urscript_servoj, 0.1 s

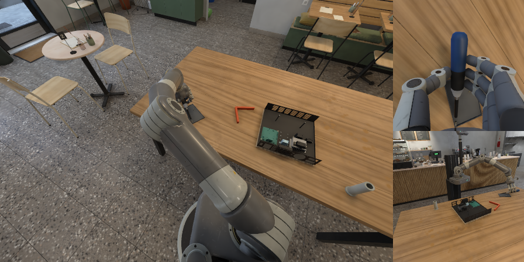R joints -64 64 -49 72 29 46 62, 717 413 65, 43 0 -90, 48 -85 23, 26, tips 0 -26 175, 30 22 178, 0 23 178, -30 23 177. Torso joints 685. Base. Head 12 56. Camera 10 172 782, 55 12 -83, 21 -98 0
servoj([-1.1183, 1.1102, -0.8500, 1.2637, 0.4983, 0.8046, 1.0854])
rq_move(212)
set_thumb([0.000, -0.026, 0.175])
set_index([0.030, 0.022, 0.178])
set_middle([0.000, 0.023, 0.178])
set_ring([-0.030, 0.023, 0.177])
set_torso([0.685])
set_base([0.000, 0.000, 0.0000])
set_head([0.2093, 0.9771])

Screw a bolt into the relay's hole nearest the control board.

servoj([-1.1300, 1.0935, -0.8437, 1.3001, 0.5154, 0.7708, 1.0839])
rq_move(237)
set_thumb([0.000, -0.003, 0.165])
set_index([0.030, 0.009, 0.173])
set_middle([0.000, 0.011, 0.175])
set_ring([-0.030, 0.009, 0.173])
